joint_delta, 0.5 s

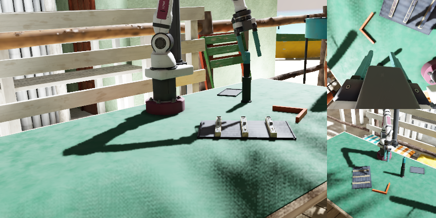R joints -42 4 119 -20 52 63, 283 223 228, 23 9 -97, -50 -85 -20, 50. Camera 1165 -851 396, -78 56 -26, 60 80 -5

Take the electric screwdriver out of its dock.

R374447516487513279500
